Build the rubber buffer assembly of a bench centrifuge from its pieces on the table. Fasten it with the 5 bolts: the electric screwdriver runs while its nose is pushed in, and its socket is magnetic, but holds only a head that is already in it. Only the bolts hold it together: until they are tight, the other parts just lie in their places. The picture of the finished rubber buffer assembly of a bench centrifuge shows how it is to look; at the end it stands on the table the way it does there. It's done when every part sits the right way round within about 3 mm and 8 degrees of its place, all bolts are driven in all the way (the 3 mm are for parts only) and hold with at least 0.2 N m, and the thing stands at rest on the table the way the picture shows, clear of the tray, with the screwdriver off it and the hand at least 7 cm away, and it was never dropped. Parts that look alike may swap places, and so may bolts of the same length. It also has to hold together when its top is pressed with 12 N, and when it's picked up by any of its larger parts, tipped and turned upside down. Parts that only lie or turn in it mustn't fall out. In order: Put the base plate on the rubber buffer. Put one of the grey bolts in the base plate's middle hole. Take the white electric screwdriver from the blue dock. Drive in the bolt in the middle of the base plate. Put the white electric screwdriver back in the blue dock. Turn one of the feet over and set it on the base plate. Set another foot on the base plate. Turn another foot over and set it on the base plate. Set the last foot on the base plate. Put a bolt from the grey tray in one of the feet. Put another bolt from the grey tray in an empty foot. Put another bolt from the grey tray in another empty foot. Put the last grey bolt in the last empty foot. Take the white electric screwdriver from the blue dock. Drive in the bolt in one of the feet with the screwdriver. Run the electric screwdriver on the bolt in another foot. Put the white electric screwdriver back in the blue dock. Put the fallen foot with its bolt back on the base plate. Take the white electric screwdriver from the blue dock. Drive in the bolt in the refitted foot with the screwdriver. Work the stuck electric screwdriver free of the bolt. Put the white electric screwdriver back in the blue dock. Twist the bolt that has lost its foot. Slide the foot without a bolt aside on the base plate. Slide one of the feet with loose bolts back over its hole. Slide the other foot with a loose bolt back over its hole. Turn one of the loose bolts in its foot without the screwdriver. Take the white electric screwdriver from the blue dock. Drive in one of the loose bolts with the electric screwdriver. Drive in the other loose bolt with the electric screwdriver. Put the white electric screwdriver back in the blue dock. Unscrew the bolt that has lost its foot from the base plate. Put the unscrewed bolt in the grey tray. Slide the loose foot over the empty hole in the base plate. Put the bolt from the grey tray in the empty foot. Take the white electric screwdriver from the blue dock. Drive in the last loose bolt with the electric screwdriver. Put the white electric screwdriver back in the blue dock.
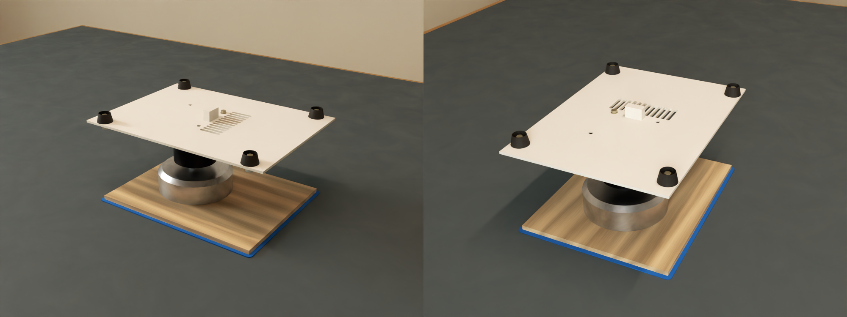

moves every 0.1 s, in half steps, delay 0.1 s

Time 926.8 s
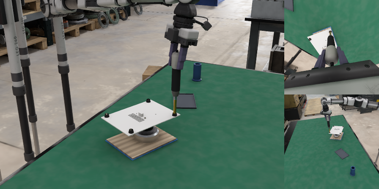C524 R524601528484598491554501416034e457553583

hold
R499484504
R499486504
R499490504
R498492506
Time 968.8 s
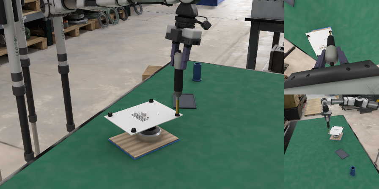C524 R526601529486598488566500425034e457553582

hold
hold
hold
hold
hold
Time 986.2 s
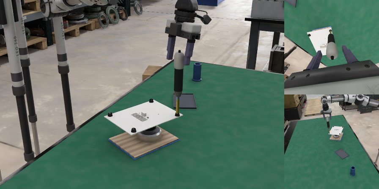C524 R525593529486598489565501424066e459546587

R500434503e562524554
R499464504e543522540
hold
hold
hold
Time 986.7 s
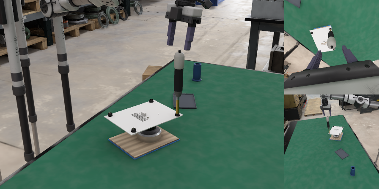C524 R526585529486598489565500424066e468549594

hold
hold
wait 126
R502498501e487486490
R504498505
R506492515498500499500
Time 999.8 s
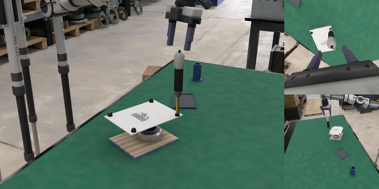C524 R526584530486598488565501424066e466547593

R512492527
R515486534
R521488538
R519488542
R511490546
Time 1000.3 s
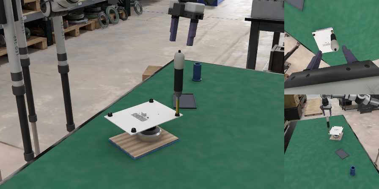C524 R529582537486598488565500424066e461540591

R497490553
R487492560501500498500e442454477
R480490570e438460476
R476490572e442472474
R475488574e448480473
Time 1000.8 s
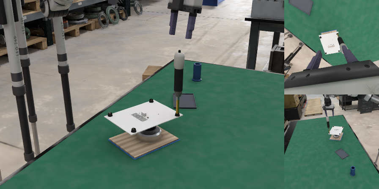C524 R527580552487598488565499424066e448530586

R473488572502500501500e452492471
R473490569e462500474
R475492564e470506477
R481494548
R486494532
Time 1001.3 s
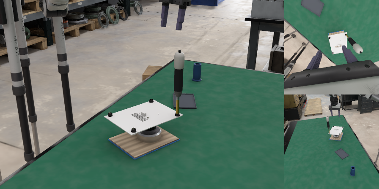C524 R521577569487598488565499424066e438529580

R491496518
hold
R499500502
hold
hold
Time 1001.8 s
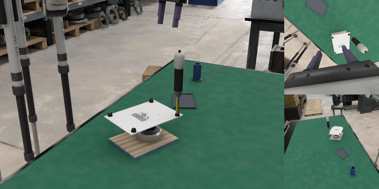C524 R519576572486598488565500424066e437528580

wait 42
B501501500
B505506500
B511513500
B518520500
B524527500
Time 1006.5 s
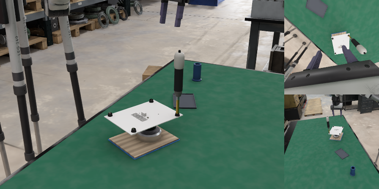C524 R524576574486598488565500424066e442528582

B529533500
B533538500
B536541500
B538543500
B539543500
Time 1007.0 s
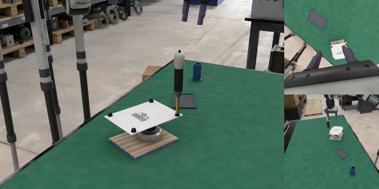C524 R548576583486598488565500424066e466528591

B539543500
B537541500
B533538500
B529533500
B524528500
